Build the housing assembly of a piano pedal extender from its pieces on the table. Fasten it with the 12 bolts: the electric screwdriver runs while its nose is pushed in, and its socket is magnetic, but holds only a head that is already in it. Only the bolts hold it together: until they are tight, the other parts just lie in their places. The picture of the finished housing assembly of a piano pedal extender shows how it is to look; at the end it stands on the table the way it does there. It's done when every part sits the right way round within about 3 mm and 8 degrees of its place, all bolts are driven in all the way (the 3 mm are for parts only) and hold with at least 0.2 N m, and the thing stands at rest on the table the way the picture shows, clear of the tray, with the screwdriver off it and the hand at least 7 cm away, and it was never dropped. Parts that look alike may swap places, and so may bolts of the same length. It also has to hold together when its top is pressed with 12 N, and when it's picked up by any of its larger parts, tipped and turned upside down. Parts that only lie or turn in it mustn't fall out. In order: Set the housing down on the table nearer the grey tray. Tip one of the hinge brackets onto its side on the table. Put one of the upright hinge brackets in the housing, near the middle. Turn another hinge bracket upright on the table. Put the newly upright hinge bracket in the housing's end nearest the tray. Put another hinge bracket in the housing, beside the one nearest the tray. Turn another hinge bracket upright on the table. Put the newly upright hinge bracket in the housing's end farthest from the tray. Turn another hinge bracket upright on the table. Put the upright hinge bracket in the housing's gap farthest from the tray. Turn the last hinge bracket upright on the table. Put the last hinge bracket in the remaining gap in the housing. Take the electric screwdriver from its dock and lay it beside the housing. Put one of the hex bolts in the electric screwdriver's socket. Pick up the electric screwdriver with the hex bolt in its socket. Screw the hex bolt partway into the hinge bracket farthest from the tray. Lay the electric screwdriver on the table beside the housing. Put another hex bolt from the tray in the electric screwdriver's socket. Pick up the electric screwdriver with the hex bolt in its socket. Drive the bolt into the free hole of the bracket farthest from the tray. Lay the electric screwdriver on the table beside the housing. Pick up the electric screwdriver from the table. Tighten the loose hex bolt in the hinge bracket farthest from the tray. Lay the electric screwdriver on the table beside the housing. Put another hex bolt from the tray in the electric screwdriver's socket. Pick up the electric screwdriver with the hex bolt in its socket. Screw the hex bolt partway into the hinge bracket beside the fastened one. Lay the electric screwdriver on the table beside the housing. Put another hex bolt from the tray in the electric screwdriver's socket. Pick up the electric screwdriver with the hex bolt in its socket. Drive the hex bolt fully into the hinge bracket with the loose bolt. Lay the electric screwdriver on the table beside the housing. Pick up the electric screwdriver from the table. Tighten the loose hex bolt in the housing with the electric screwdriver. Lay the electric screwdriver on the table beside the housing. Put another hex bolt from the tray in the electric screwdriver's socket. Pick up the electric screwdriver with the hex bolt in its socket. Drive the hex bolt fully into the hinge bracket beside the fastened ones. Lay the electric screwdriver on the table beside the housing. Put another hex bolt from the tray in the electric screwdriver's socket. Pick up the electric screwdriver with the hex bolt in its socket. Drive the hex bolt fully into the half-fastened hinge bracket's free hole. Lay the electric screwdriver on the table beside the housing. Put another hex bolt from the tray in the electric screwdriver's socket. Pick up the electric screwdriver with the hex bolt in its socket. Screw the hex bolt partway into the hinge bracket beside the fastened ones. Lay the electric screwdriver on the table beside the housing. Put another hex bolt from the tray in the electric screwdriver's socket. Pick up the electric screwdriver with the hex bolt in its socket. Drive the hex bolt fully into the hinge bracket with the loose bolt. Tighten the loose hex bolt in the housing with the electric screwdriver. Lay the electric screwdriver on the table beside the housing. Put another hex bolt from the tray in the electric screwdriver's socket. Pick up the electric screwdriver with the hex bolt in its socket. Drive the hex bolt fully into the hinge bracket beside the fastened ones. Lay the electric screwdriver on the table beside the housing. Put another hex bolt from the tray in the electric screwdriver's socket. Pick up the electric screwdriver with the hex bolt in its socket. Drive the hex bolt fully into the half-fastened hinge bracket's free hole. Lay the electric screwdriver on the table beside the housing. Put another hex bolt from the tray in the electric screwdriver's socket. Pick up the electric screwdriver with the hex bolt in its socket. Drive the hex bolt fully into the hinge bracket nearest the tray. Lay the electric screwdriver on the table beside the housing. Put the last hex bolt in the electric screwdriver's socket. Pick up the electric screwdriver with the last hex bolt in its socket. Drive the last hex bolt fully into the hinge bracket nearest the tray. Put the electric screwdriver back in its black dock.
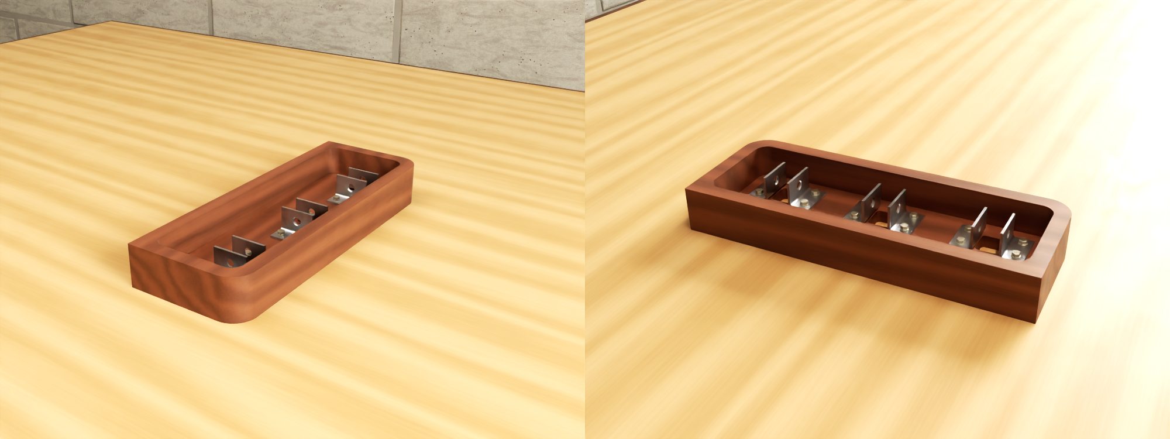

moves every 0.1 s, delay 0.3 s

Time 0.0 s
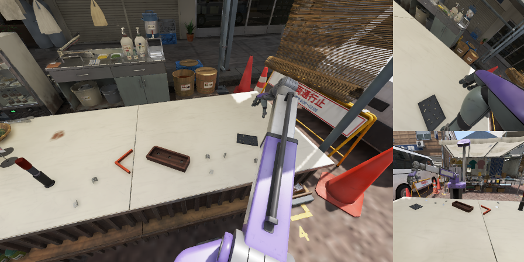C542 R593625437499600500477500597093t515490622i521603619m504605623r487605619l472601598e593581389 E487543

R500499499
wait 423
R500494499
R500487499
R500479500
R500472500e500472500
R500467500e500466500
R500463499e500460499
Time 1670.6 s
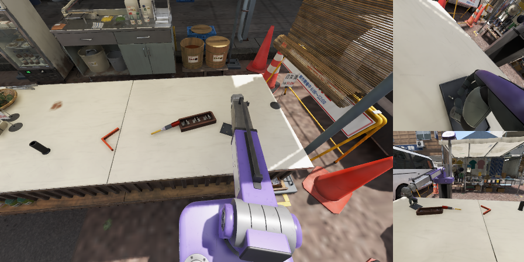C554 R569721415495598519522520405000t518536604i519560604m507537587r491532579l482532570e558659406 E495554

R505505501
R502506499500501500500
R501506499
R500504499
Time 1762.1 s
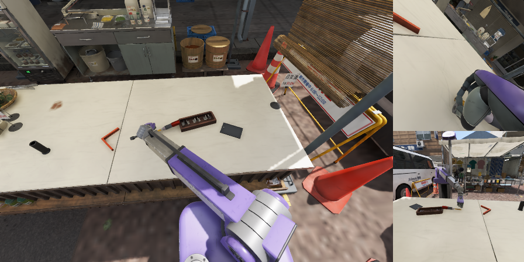C554 R420719402505599510474492596000t518542603i520553602m507532574r492529567l483531560e444663354 E495554

hold
R501499500
hold
hold
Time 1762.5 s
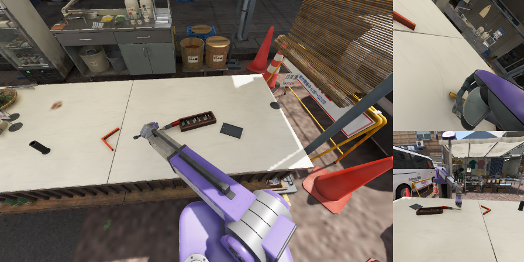C554 R423719403505599509474492596000t518543603i520553603m507532574r492529567l483531560e448663355 E495554

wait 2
Rt500502499i500498498
R494499499
R486499498
R480501497
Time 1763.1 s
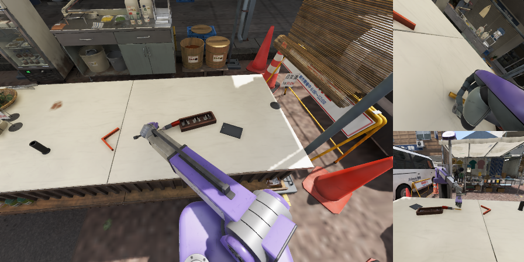C554 R423719403506599510474492596000t518543603i520553603m507532574r492529567l483531560e448663355 E495554

R480504496
R486510498
R494515502
R501514504
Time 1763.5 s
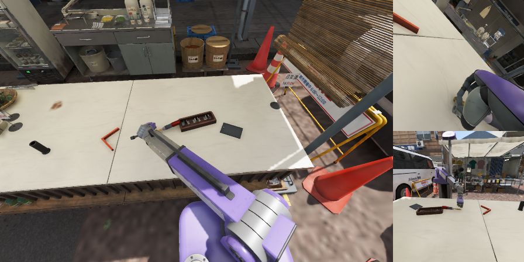C554 R418719402506599510474492596000t518543603i520553602m507532574r492529567l483531560e444663355 E495554

R504508503
R504503501
R503500500
hold
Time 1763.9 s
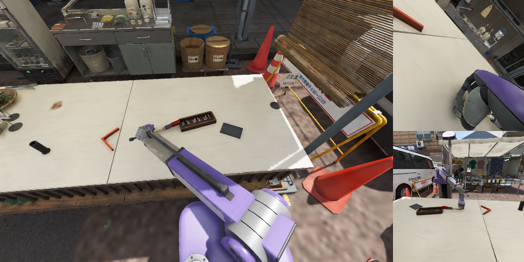C554 R415724403506599509474492596000t518543603i520553602m507532574r492529567l483531560e440667355 E495554

R501498499
hold
hold
R501499500
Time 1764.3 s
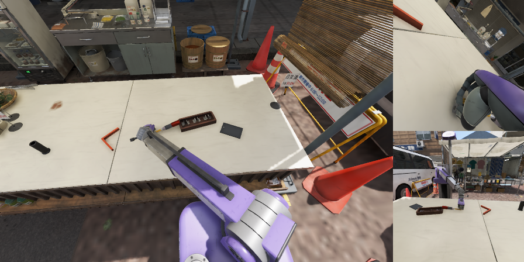C554 R416725403506599510474492596000t518543603i520553602m507532574r492529567l483531560e441668356 E495554

R502500501
R503500501
hold
R503499500
R502499500500499500500
R502499501500497500500
R501499501500495500500
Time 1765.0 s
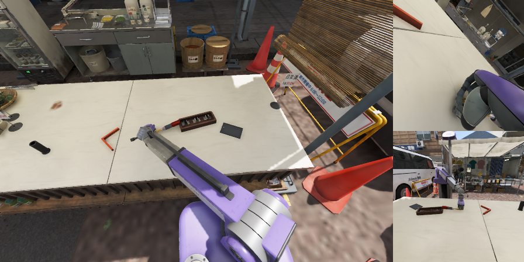C554 R417725404506599510474492596000t518543603i520553602m507532574r492529567l483531560e441668356 E495554

R502499500500493500500
R502499499501492500500
R502498499502493500500
R502499499503495500500
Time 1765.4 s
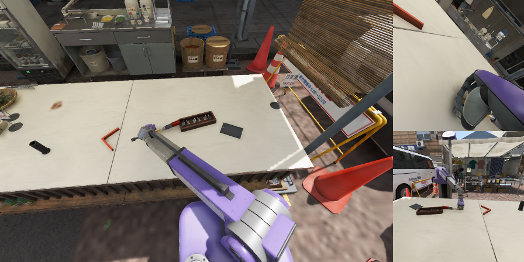C554 R417725404505599510471492595000t518542603i520553602m507532574r492529567l483531560e443668357 E495554

R502499500503498499500
R501499500503500497500
R500499500501501495500i500499500
R500499500496502493500
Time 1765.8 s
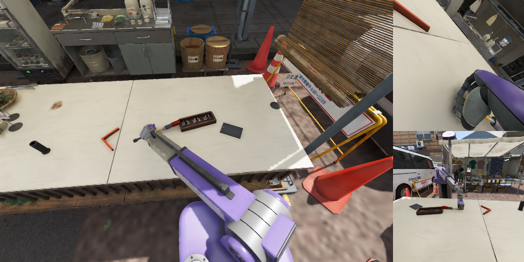C554 R417725404505599512462490592000t518543603i520553602m507532574r492529567l483531560e445669356 E495554

R501499500490503491500
R501499501487504491500
R500499501486504491500
R500499501486504493500
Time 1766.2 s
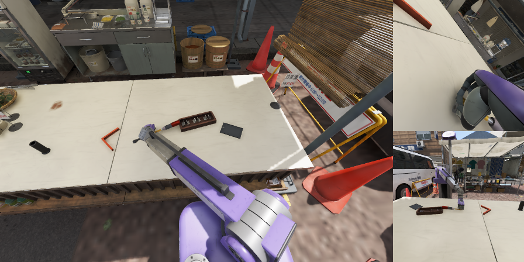C554 R418725404511599513462492592000t518543603i520552602m507532574r492529567l483531560e443669356 E495554

R501499501485503494500
R501499501485503494500
R501499501486503494500
R501500501487504494500
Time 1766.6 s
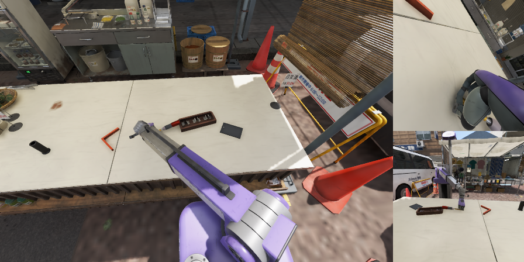C554 R418725404522597495467512594000t518543603i520552601m507532574r492529567l483531560e436664364 E495554

R501500501489503496500
R501500501492502497500i500499500
R502499500498501501500m500501501r499500500l500500502
R502499499506500506500t500499500i500502501m500501503r499500503l500501505
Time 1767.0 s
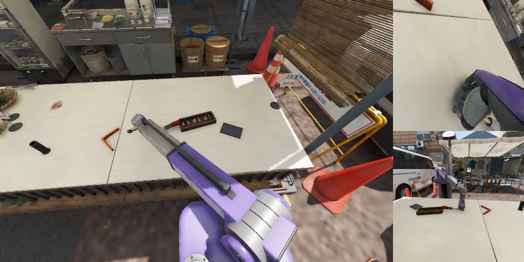C554 R418725403528593476473531591000t518543603i520552601m507532574r492529567l483531560e431662373 E495554

R502499498512499511500t500497501i499504502m500502506r500500506
R501499498512498512500t500493502i499508503r500500506l500500506
R501499498509498511500t500493502i498509503m500500507r500500505l500500506
R501500499507499510500i498509503m499501506r500501503
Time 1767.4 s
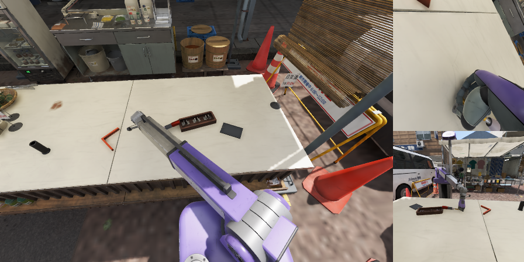C554 R418724403527592472474535590000t518543603i520552601m507533575r492529568l482531561e432661375 E495554

R501500498508499510500t500498500i498508503r500501502
R501500498511498511500i498508503r500501502l500501502
R502500498512497510500m500501502r500501502
R502501499508498507500i499506503m500501502
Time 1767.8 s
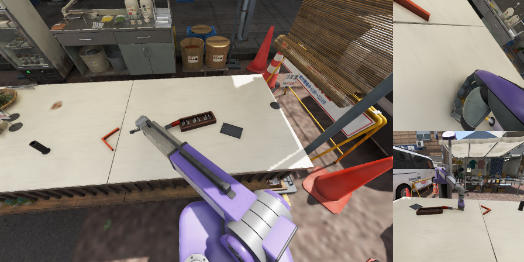C554 R417724403514598484468519593000t518536605i519557602m507534583r492530576l482531568e439663368 E495554

R501500499i500500501l500501502
Ri500498501l500501501
hold
Ri500498500
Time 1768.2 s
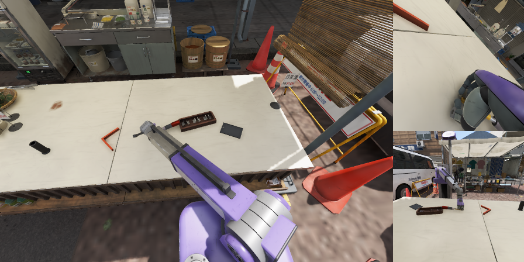C554 R417725403503600497464504593000t518536604i518564605m506536586r492531578l482531569e445665362 E495554

Ri500497500
hold
hold
Ri500498500
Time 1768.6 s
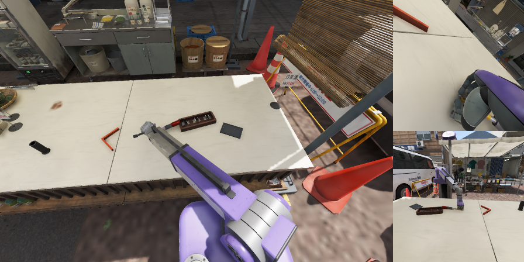C554 R417725403502600498465503593000t518535604i518563605m506536587r492531578l482532570e445666362 E495554

Ri500498499
hold
Ri500499499
hold
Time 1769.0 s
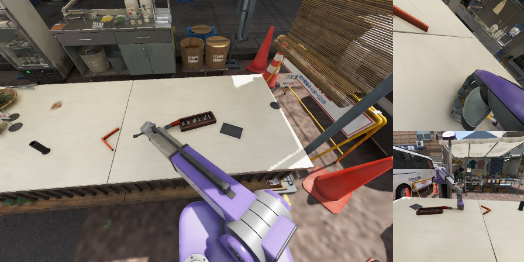C554 R417725403502600498465503593000t518536604i518561605m506536587r492531578l482532570e445666362 E495554

R501498499
R500496499
R502491499i500501500
R505485500501500502500
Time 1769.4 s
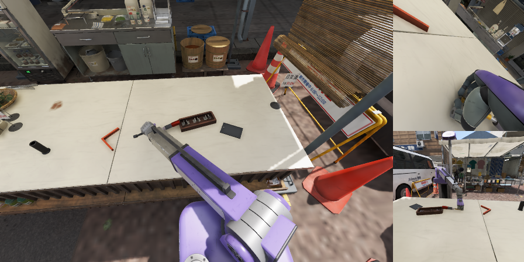C554 R417725403502600498464503593000t518536604i519559604m506536587r492531578l482532570e445666362 E495554

R510478500
R515474501501500502500
R520473503
R525475505
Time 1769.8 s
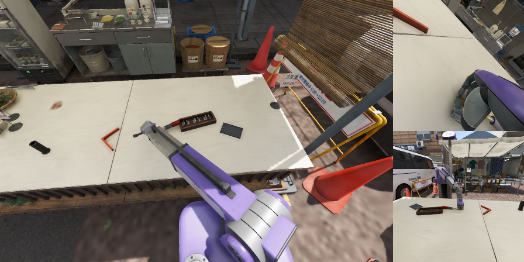C554 R418722403502600498464502593000t518536604i519560604m506536587r492531578l482532570e446664361 E495554

R525479506
R521485506
R514490504
hold
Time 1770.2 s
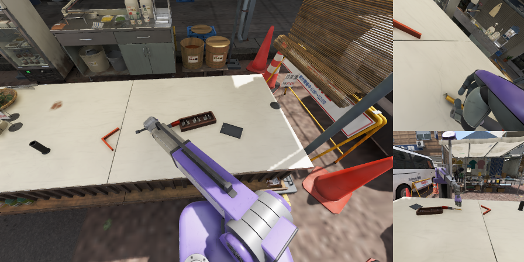C554 R424713404500600499464501593000t518536604i519560604m506536587r492531578l482532570e453656361 E495554

hold
hold
hold
hold
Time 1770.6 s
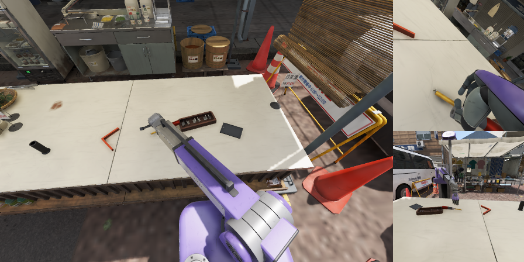C554 R430709406500600499464501593000t518536604i519560604m506536587r492531578l482532570e458652362 E495554

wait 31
Rt500497502i499503503m500501502
Rt500487511i498515513m499510515r499502509l500501504
Rt502471517i499530516m498528530r497514530l498507518
Rt498462515i500537511m497557533r496544543l492534534
Rt499471508i504529503m499552522r495570531l491557528
Rt499479501i504515499m500541507r498559513l490558511
Rt500490500i503505499m501521500r501528500l495540495
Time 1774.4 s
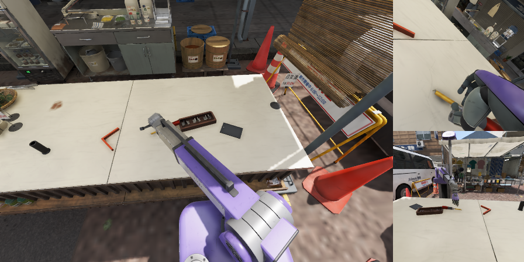C554 R430709406500600499464501593021t518524615i517574616m505545602r491533589l481533576e458652362 E495554

Rt498495500r501512497l500514495
Rt498499500l502505498
Rl502502499
R504498501500499502500t499503500i500497501m500497500r500498499l500502499
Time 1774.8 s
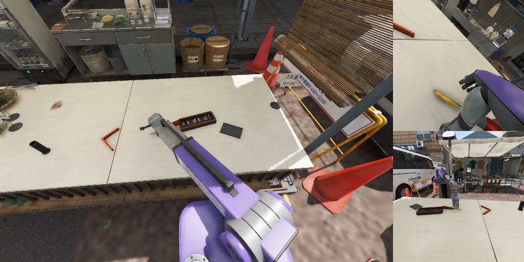C554 R430709406500600499464501593093t517491622i521603619m504601623r487600621l470594602e458652362 E495554

R511495504501497507500t500507500i500494502m500494500r500493500l500498501
R517493506501495511500t500510500i500491503m500490500r500490500l500495503
R520492507501494515500t500511500i500490503m500490500r500490500l500492504
R520494507501493516500t500510499i500490502m500490499r500489500l500492503
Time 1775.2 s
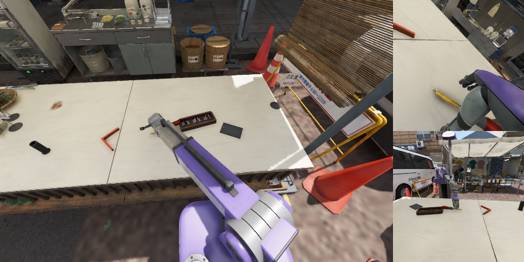C554 R430709406499600499464501593093t515491622i521603619m504605623r487604620l472600599e459652362 E495554

R520496507501493517500t500511499i500490501m500490499r500489500l500492503
R520497507501493517500t500510500i500491501m500489500r500496500l500492503
R521498507500494517500t500506500i500497500m500498500r500497500l500496502
R521499508500494517500t501518499i500491501m500496500r500497500l500496501
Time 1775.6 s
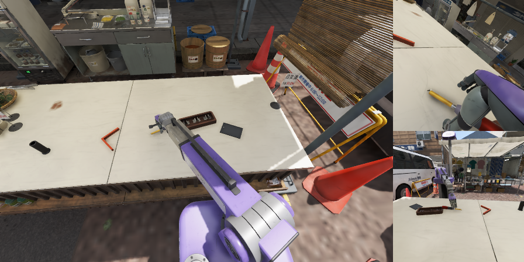C554 R436707409483598499457493590075t515503622i521591622m504593623r487592620l472592603e472653365 E495554

R521500508500493518500t502529494i500484500m500493499
R520502508499493517500t502532492i500481499m500490499
R520503509499494515500t502521493i500486498m500492499
R517503508499496511500t498478504i500512499m500503500
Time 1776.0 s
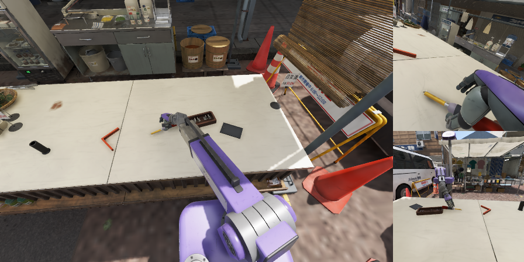C554 R442706411462592498452483586056t515514622i521583623m504586623r487585620l472585606e488658369 E495554

Rm500506501
Rt498473506i500515501
hold
hold
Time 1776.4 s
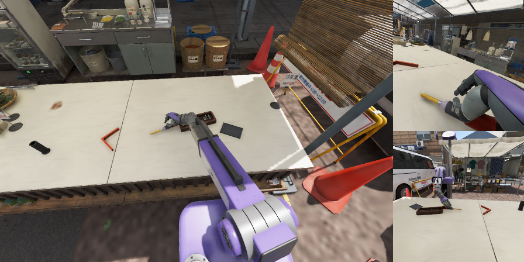C554 R449707415445583493450473582017t517540616i521567622m504577622r487583620l472584606e500665375 E495554

hold
hold
hold
hold
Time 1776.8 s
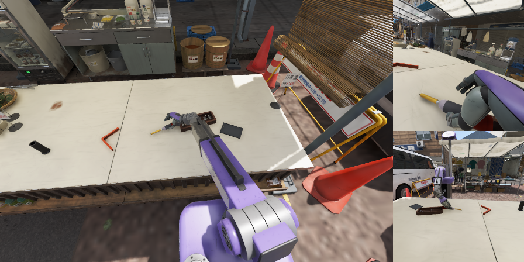C554 R449707415444582493450473582054t515513622i521582623m504582623r488583620l472584606e501666375 E495554

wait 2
R502501500
R503507500500500499500
R504514500
R502518501
R500518503
R498516504
R498514503
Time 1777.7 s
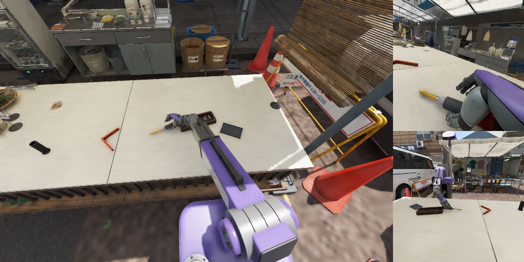C554 R450711415444583493450473582054t515513622i521582623m504582623r488583620l472584606e501668375 E495554

R499510502
R500506501t500503500i500501500m500497500r500497500l500503499
Rt500505500i500498500m500495500r500495500l501500500
Rt500505500i500494500l500496501
